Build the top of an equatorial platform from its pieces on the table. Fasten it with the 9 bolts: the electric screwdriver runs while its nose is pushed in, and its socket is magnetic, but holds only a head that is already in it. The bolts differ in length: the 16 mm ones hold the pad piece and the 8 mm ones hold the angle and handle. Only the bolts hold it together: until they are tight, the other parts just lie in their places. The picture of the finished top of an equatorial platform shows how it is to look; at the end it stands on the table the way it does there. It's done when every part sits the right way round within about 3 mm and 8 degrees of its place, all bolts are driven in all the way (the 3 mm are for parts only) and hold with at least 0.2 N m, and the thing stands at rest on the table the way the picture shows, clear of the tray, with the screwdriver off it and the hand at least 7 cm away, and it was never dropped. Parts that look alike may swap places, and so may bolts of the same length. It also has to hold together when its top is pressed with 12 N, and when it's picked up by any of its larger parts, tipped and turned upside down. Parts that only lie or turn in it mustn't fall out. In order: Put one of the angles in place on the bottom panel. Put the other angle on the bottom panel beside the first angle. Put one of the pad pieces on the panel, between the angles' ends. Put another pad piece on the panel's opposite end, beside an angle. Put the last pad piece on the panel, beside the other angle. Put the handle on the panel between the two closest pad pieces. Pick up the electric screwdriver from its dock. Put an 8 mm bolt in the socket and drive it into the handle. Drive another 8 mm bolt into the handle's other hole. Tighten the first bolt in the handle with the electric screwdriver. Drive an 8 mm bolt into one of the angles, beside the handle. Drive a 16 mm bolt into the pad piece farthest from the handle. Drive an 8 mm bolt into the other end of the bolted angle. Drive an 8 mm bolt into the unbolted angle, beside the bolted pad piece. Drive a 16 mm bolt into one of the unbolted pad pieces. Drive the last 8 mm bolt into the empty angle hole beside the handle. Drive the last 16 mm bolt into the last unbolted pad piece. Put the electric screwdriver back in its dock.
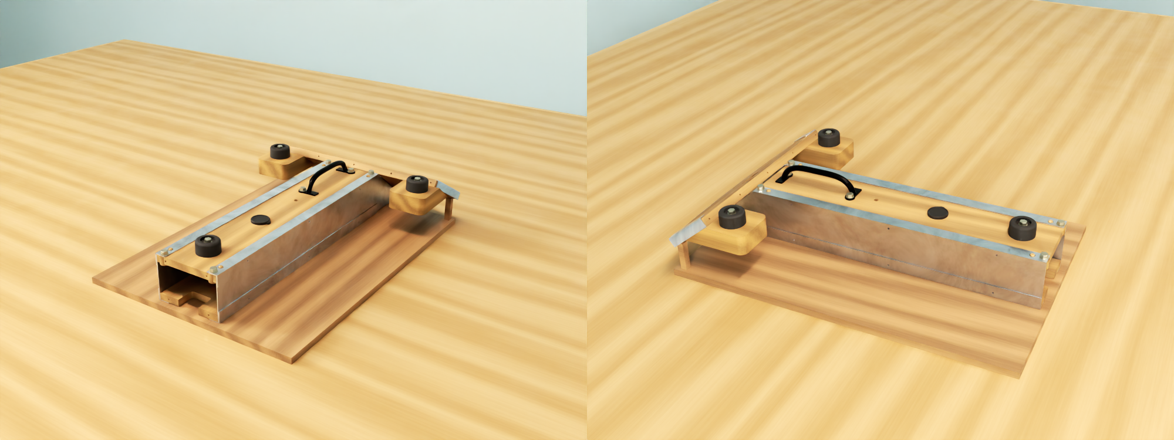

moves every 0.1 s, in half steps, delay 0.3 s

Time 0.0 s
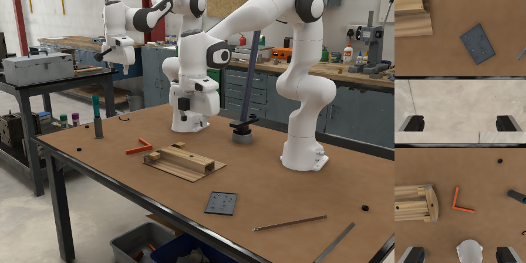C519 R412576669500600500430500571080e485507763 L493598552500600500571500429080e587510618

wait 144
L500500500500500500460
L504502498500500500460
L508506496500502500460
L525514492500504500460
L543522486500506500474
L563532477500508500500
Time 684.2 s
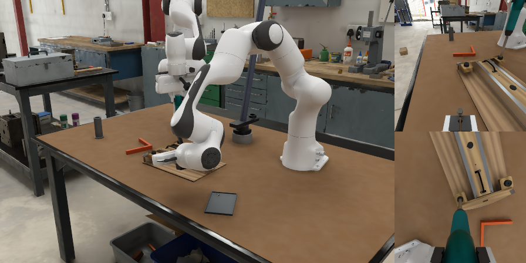C519 R476609669503600496413500451034e480509780 L472639586453528583587499550002e549536604

R500506503
hold
hold
hold
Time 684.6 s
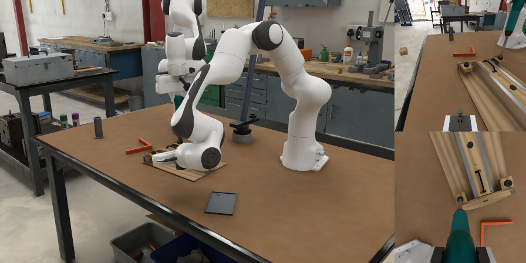C519 R476609669503600496413500451034e480509780 L472639586453528583587499550002e549536604

hold
hold
hold
hold
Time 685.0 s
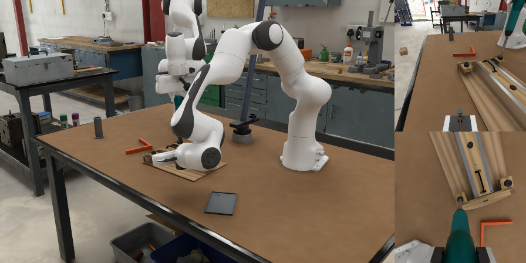C519 R476609669503600495413500451034e480509780 L472639586453528583587499550002e549536604

hold
hold
hold
hold
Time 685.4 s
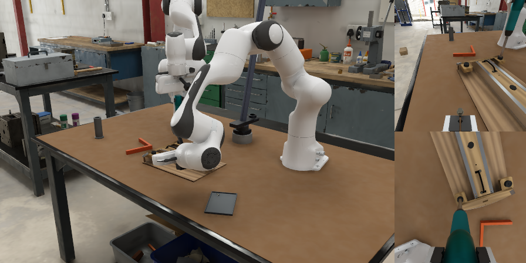C519 R476609669503600496413500450034e480509780 L472639586453528583587499550002e549536604

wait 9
R500504500
R500502500502496501500
R500500500502494501500
R500498500500492500500
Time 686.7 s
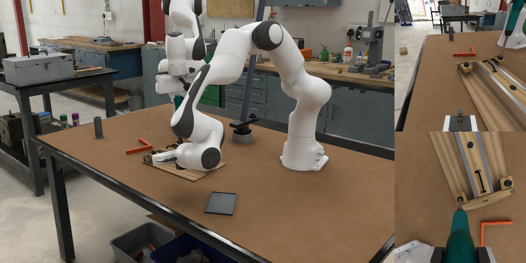C519 R476609669503600496413500451034e480509780 L472639586453528583587499550002e549536604

R503498497503494503500
R509498489506496505500
R517498483511500509500
R522500477514500514500
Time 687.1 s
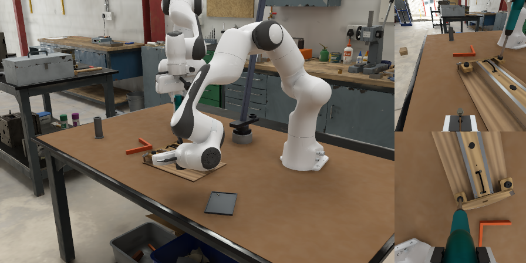C519 R476609669503600496415500447034e480509779 L472639586453528583587499550002e549536604

R526500472516500516500
R529502472516500516500
R527504473516500516500
R523504475511498515500
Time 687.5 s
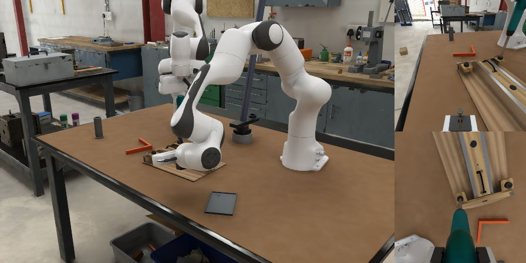C519 R479609665496600503416498446034e481508773 L472639586453528583587499550002e549536604

R518504478509498510500
R514502483506498508500
R510500488503498505500
R508496494
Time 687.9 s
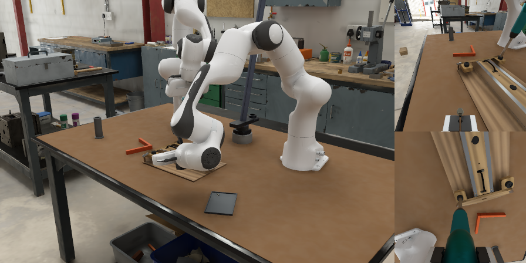C519 R484610660484598516416495446034e482506759 L472639586453528583587499550002e549536604

R504492498
R504486498
R503484497
R501486498
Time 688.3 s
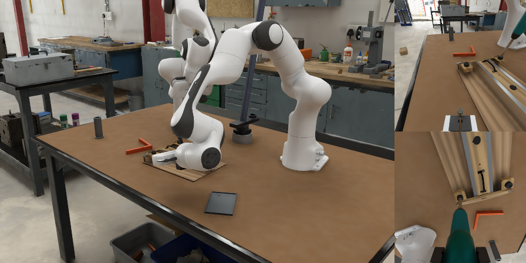C519 R487610658480596520417494445034e483507754 L472639586453528583587499550002e549536604

R500478500502502501500
R500462500
R501444498
R501432496500500500500
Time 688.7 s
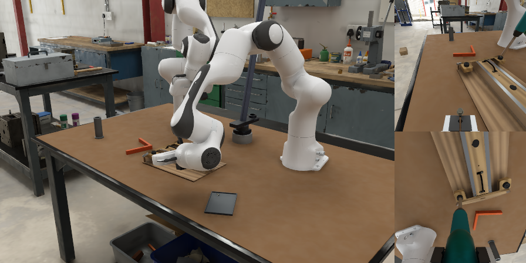C519 R487608657480596519417494445034e483507755 L472639586453528583587499550002e549536604

R496432486498500499500
R490440468497500497500
R482454446497502495500
R476472426494502492500
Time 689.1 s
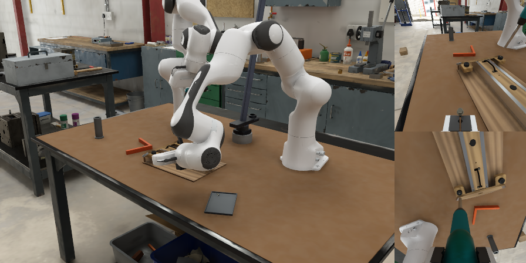C519 R487596657480596519417493445034e483507760 L472639586453528583587499550002e549536604

R470484410491502490500
R470490402489502491500
R469490399489502491500
R469492396488502490500
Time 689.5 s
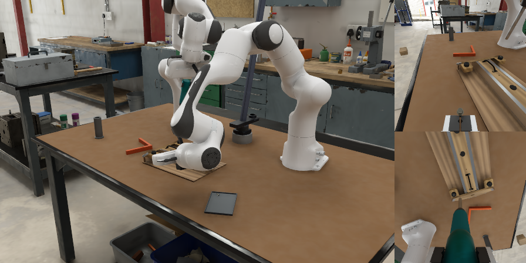C519 R484587646484597516416495446034e482507754 L472639586453528583587499550002e549536604

R468494395488504490500
R468496395486504491500
R469494396486502491500
R471492403486502491500
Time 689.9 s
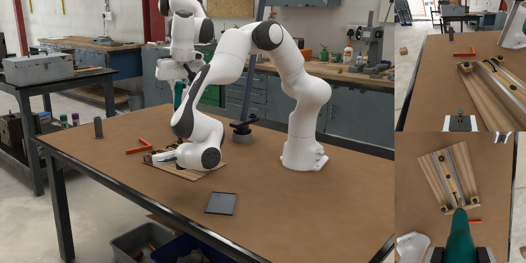C519 R478585625492599509415498448034e479509739 L472639586453528583587499550002e549536604

R472494415489502491500
R478496432491502492500
R486496452
R495496475496500499500
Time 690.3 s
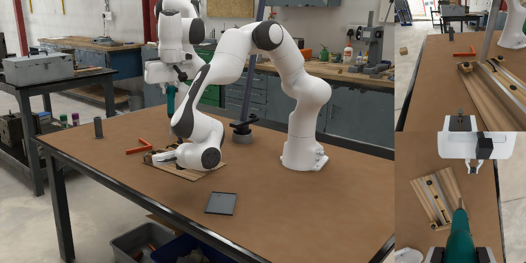C519 R470584602500600500413500450034e475517719 L472639586453528583587499550002e549536604

R499496489
hold
hold
hold
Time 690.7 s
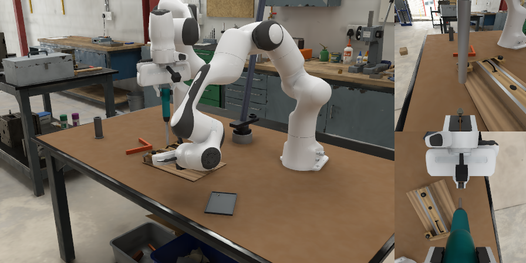C519 R468584593502600497413500450034e473520714 L472639586453528583587499550002e549536604

R500498500
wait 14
L497500503500500500509
L494500511500498500500
L489498519500496500500
L484496528500496500500
L485494527498496499500
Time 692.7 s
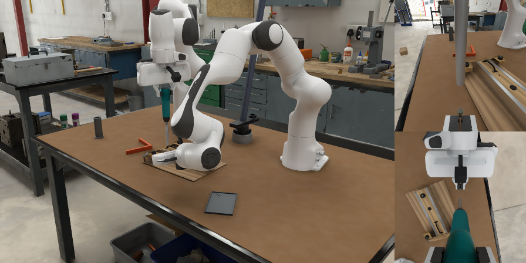C519 R468584593502600496413500450034e473520714 L472639586453528583587499550002e549536604

L491494521
L495494509
L497496503
L500498500500500500509
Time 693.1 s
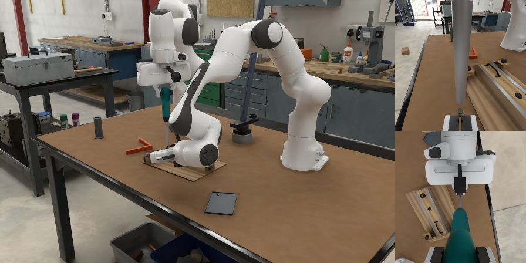C519 R468584593502600496413500450034e473520714 L469638591451529582586499552003e549534607

hold
hold
hold
hold
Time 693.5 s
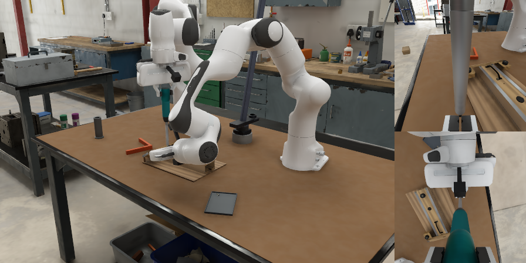C519 R468584593502600496413500450034e473520714 L468637593450529582585499552003e550533607

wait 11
L500500500500498500500
L500500500500494500500
L500500500500494500500
L500496500
L498494499
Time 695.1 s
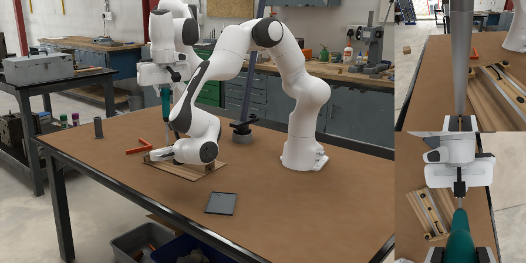C519 R468584593502600496413500450034e473520714 L468637592449529581584499554003e550533608

L498492499
L499492502
L499492502
L499494502
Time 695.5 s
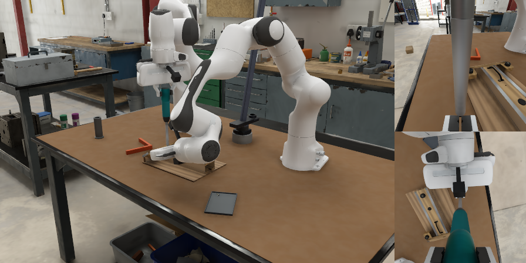C519 R468584593502600496413500450034e473520714 L468636592448529580583499555003e551532608

R500500500498500499500
L500496500505500504500e493504502
L500498500514502509500
L499498502518502513500
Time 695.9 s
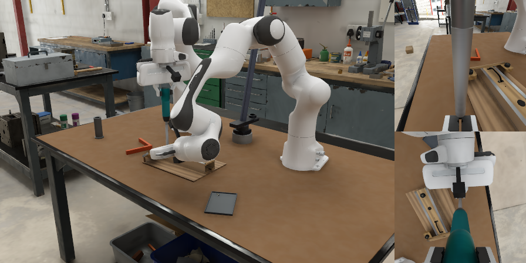C519 R467583593502600497413500450034e473520714 L468635593448529580583499555003e551531608

L499498502521502515500
L497498503521502515500
L499500502521504515500
L499498502520504514500
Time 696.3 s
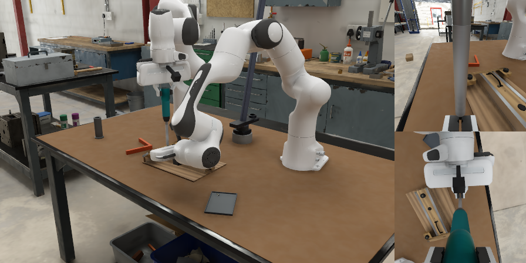C519 R467583593502600496413500450034e473520715 L468635593447518583584499554003e549534606

hold
hold
hold
hold
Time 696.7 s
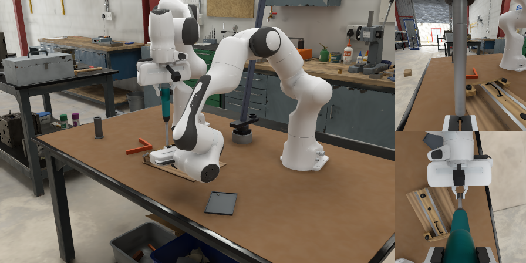C519 R468583593503600496413500450034e473520715 L468635593448501585585500552003e547540601

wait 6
L500498500502500501490
hold
L500496500
L500494500
L500492500
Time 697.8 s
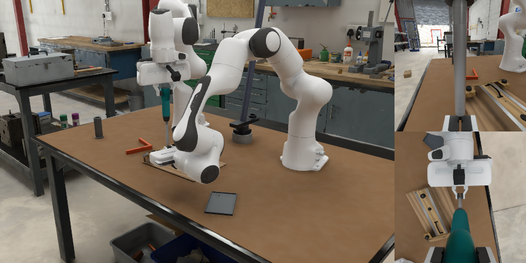C519 R468583593503600496413500450034e473520715 L468635593448501585585500552003e546541600

L498490499
L498490499500500500500
hold
hold
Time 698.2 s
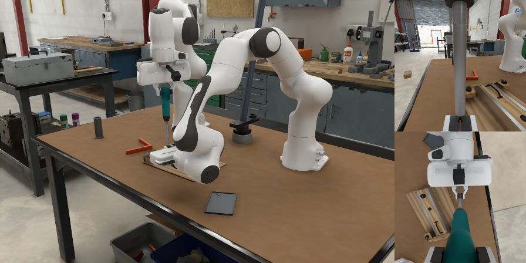C519 R468583593503600496413500450034e473520715 L468635593448501585585500552002e547540600

hold
L499500502
L499504502
L499506502
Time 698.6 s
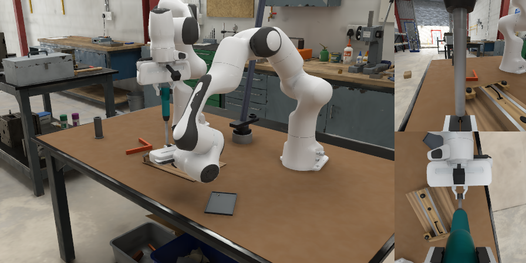C519 R467583593502600495413500450034e473520715 L468634593448501585585500552002e547540600

L500504500
hold
hold
hold
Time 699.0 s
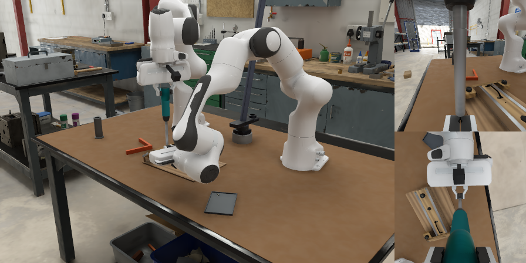C519 R467583593502600496413500450034e473520715 L467635593448501585585501552001e546541600

hold
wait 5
L500500500500500500514
L500502500500500500508
L501502498
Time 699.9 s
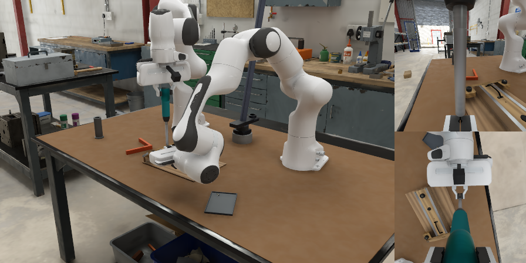C519 R467584593502600496413500450034e473520715 L467635593448501585585500552001e546541600

L504504493
L510504485
L519506471
L525506461
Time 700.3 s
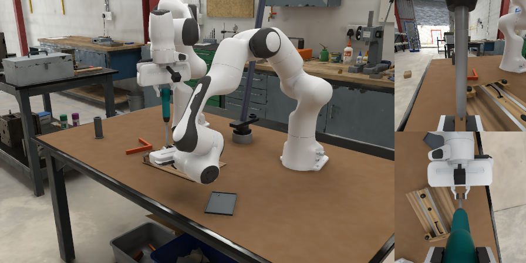C519 R468584593502600496413500450034e473520715 L468635593448501585585501552009e546541600

L528506451
L526504456
L516504472
L506502492
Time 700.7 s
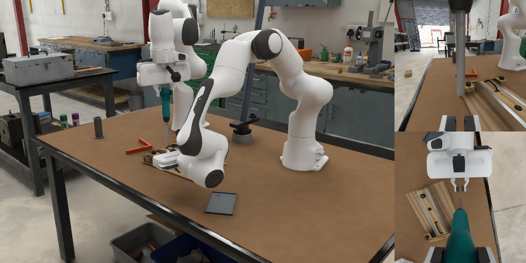C519 R467584593503600496413500450034e473520715 L472636585448501585585500552009e547543596

hold
hold
hold
hold
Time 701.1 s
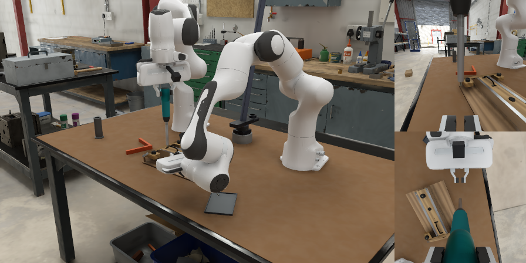C519 R468584593503600496413500450034e473520715 L475637581448501585585500552009e548544594

L500500500
hold
hold
hold
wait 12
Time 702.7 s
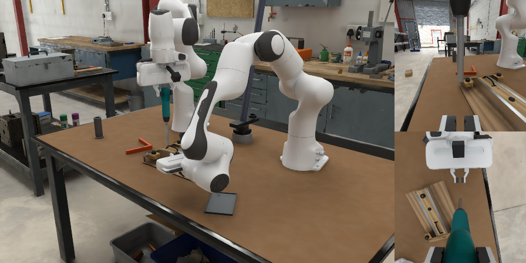C519 R467584593503600496413500450034e473520715 L475637581448501585585500552009e548544594

hold
hold
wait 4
L500500500498500499503
R499500507 L501500498496500502500
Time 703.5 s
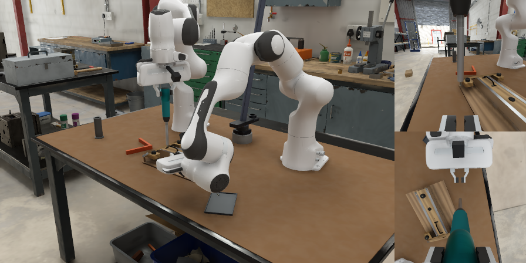C519 R467584593503600496413500450034e473520715 L475637581448501585585500552009e548544594

R497502516 L505500497489502507500e498496509
R492504535 L512502495477504515500
R487504557 L515502494462506523500
R482506581 L522504492449508533500
R479510597 L526506490440510538500
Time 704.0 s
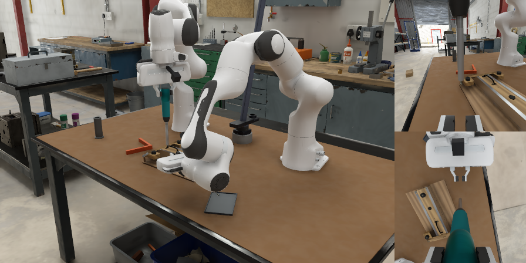C519 R467584594503600496413500450034e473519716 L475637581448503586586504552012e548543595

R478512604 L529506487436512540500
R478514604503500500500 L526504488434514542500e522458536
R480514603 L526504488436518540500
R482516602 L526506488437524536500
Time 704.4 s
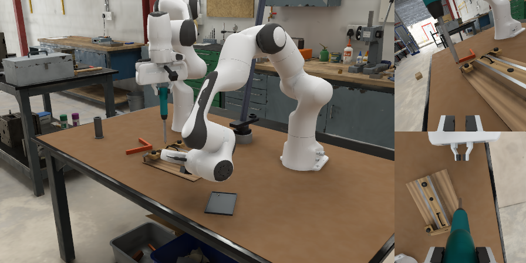C519 R463587613503600495413500450034e475510735 L480639579450524583582545536012e552535600

R482516600 L527506486438530531500
R483518592e509494577 L529506487437534528500
R486520577 L529506487437536528500
R490526556 L527506486439540530500
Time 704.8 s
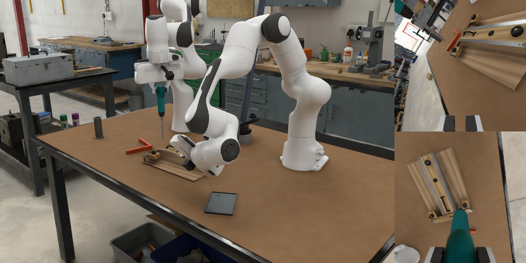C519 R460590632503600496413500450034e478507748 L485639576451543576568574501012e555529605

R492534535 L527506486443544528500
R496540517 L529504487444548524500
R499540504 L530504486446552518500
R500538500 L529504487447558513500
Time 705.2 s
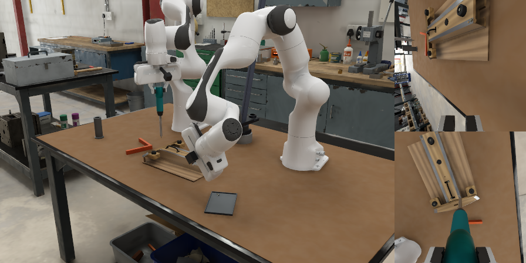C519 R457595648503600496413500450034e480506762 L491641573457565563543576451012e561522611

R500530500 L530506486447560511500
R500522500 L531504484449562512500e519484521
R501512498 L531506484453566510500
R500506500 L530506486458568507500
